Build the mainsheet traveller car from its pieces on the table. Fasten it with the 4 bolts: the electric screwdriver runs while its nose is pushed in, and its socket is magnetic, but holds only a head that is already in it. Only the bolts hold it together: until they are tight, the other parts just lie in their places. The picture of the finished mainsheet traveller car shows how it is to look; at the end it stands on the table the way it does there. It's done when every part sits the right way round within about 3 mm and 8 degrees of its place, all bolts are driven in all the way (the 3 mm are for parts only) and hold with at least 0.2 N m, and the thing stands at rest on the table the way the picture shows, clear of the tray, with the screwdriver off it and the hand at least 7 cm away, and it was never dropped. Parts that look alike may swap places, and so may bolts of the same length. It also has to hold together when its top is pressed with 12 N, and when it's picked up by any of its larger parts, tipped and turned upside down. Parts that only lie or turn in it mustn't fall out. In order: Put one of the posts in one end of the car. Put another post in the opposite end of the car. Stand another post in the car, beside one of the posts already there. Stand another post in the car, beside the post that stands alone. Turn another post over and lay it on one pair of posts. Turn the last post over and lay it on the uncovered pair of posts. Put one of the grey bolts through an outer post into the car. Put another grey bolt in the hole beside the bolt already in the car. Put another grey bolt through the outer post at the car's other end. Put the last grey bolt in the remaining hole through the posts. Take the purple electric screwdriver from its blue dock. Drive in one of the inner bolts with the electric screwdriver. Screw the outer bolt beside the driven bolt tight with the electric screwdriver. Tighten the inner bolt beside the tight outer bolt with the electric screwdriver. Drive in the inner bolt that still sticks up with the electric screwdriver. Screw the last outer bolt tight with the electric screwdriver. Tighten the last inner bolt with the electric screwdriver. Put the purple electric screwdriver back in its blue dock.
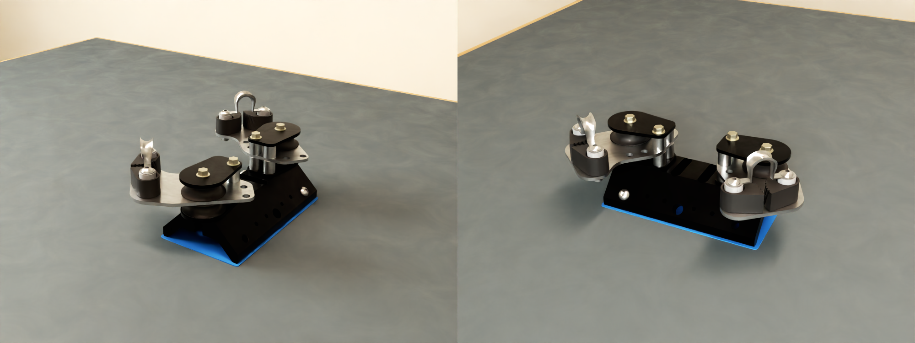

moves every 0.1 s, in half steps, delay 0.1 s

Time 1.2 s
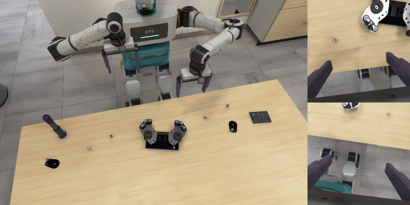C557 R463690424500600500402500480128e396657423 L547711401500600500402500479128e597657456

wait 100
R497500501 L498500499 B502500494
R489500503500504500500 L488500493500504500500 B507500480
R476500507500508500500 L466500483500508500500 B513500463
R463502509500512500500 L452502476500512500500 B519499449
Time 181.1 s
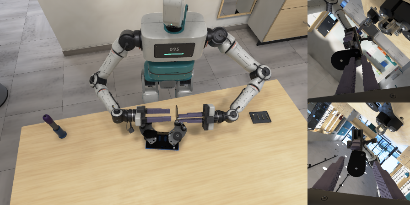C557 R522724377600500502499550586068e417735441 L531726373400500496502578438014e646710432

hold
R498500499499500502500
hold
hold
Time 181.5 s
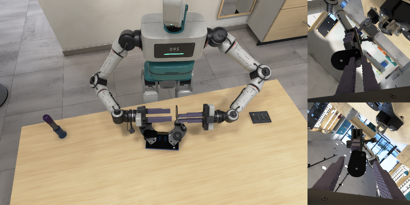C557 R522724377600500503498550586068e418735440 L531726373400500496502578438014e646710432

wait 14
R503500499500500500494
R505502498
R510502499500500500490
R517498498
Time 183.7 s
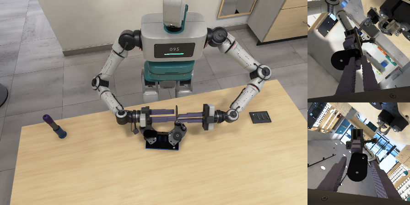C557 R528724377600500504497550586058e420736437 L531726373400500496502578438014e646710432

R512498500
R509500500
hold
hold
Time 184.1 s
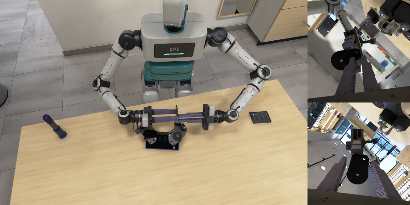C557 R530724377600500504497550586058e422736436 L531726373400500496502578438014e646710432

R500500500500500500460
R500500500502500501460
R500500500502500501460
R500500500500500500500
R500500500500500500460
R500500500500500500490
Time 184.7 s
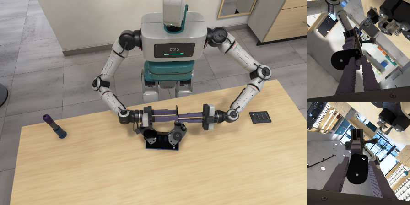C557 R530724377600500504497550587046e422736436 L531726373400500496502578438014e646710432

R500500500500500500490
R500500500498500499490
hold
hold
R500500500500500500500
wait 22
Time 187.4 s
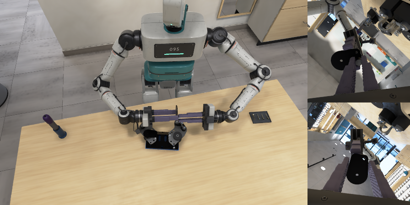C557 R530724377600500504497550587046e422736436 L531726373400500496502578438014e646710432

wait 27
L500500500500502500514
hold
hold
hold
hold
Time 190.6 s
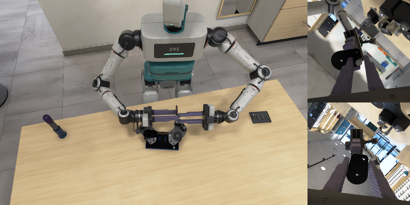C557 R530724377600500504497550587046e422736436 L531726373400500497502578438028e646710432

hold
R498500499 L503500499
R494500499 L509500500
R489502499502500505500 L520500502
R487508495506502515500 L535502503
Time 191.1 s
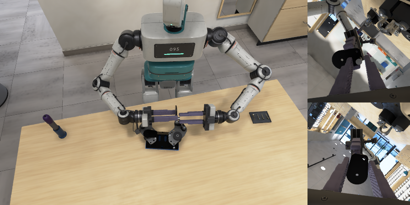C557 R529724377600501504496550587046e422736436 L533726373400500497502578438028e646710432

R489514491509502525500 L550504505499496497500
R494522490514502537500 L564508508500492491500
R500526488517504544500 L573512513501488487503
R502528485515506547500 L583518516500482479500
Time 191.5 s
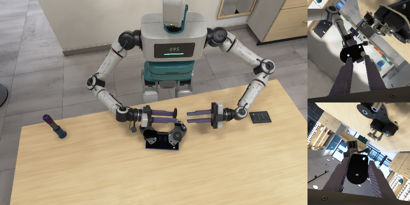C557 R527728375597523503487540591046e417729432 L545727374400504493508578438028e651707438

R502530485516506550500 L590524520500478475497
R501530487516510550500 L592528523501476473500
R500528484514512549500 L592532523500476470492
R500526484514512549500 L594532524500476470500
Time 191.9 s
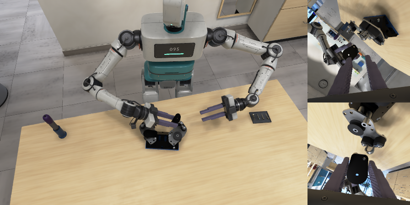C557 R528735372582557503481523595046e417716419 L565733379406524475534574442023e661694456

R498526483514514549500 L595532523500474470500
R498524483511516550500 L596532521500474470500
R496522482510516549500 L596532521500476470497
R495520484507518550500 L593532522500476470500e492448564
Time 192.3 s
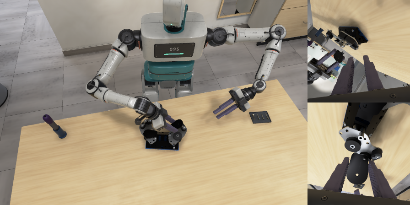C557 R527740368556583502486507599046e427706406 L586740384421544458561563451020e664679474

R495520484505518549500 L592532523500474470500
R495520484503518548500 L596532525500474470500
R495520484502518547500 L599534527503474470500
R496522486500516541500 L600536525503476470500
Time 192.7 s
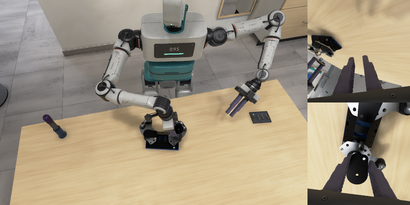C557 R526745364522598501499500600046e443696395 L607747390443560444582547466020e661667487

R496524491500512530500 L600534525500476470500
R497526494499508518500 L598534529500474470500
R499524497499504511500 L597532531501474469500
R500520500 L597532531501474469500
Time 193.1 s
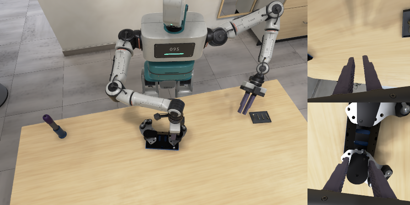C557 R525751362501600499507500600046e456692392 L629755396469570436595527484020e657658494

R500514500 L592532528502476471500
L583534523501478473500
L570536518501482478500
L547536514502486485500
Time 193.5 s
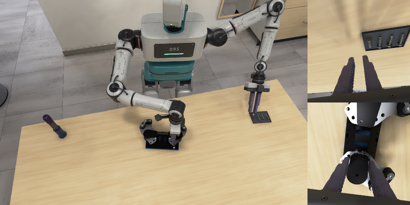C557 R525753362500600499507501600046e457693392 L649762401496574433600506501020e656653494

L527532508500492491500
L511524504
L502514501
hold
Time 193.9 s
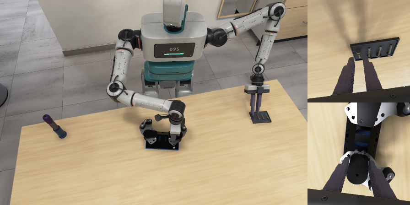C557 R525753362500600499507501600046e457693392 L654768403504574433600500506020e658657491

hold
L500500500
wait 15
R500502500
R502504501
R501506503
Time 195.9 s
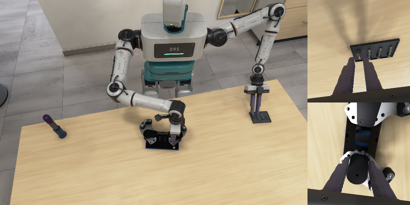C557 R525753362500600499507501600046e457694392 L654769403504575433600500506020e658657491

R499508502
R499510502
R502510501
R502508501
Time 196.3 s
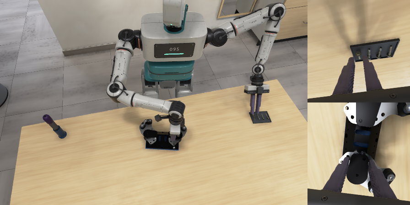C557 R525755362500600499507501600046e457694392 L654769403504575433600500506020e658657491

R502506501
R500500500
hold
hold
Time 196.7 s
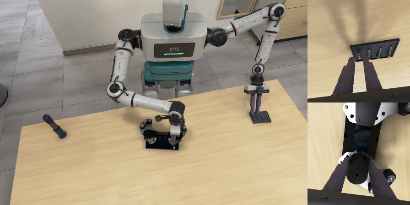C557 R526756362500600499507501600046e457695392 L654769403504575433600500506020e658657491

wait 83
L501502498
L500502496
L501504494
L502504492
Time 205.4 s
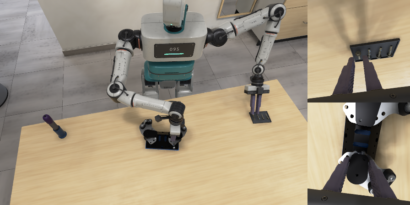C557 R526756362500600499507501600046e457695392 L654769402504574433600500506020e658657490

L501504494
L500506496
L502508496
L502510496
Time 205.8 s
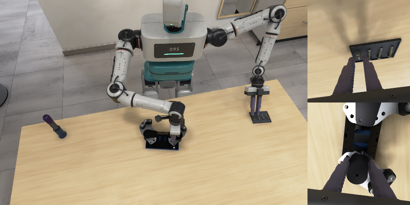C557 R526756362500600499507501600046e457695392 L654770401504575433600500506020e659658489

L499510497
L500510500
L501510503
L499510502
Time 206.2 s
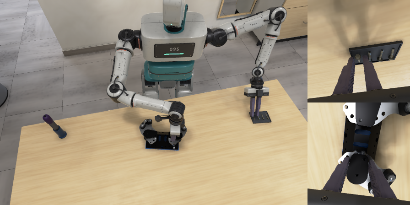C557 R526756362500600499507501600046e457695392 L655773401504575433600500506020e659660488

L500500500
hold
hold
hold
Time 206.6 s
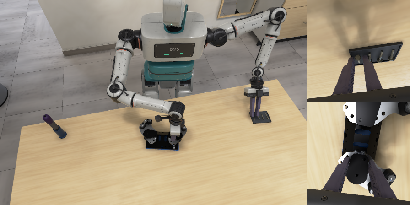C557 R526756362500600499507501600046e457695392 L655773401504575433600500506020e660661488

hold
hold
L500500500500500500480
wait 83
R500500500500500500514
R500500500500500500509
hold
hold
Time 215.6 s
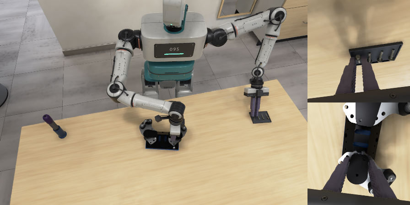C557 R526756362500600499507501600046e457695392 L655773401504575433600500506013e660661488

hold
hold
hold
R500494500 L500496500
R500488500 L499488502
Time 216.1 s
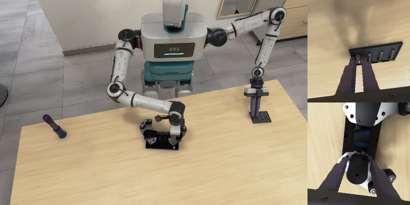C557 R526756362500600499507501600055e457695392 L655773401504575433600500506013e660661488

R491480500 L494476499499500502500
R479472500 L489466496500498504500
R459472500 L473464487499494511500
R436476501 L455466482495490518500
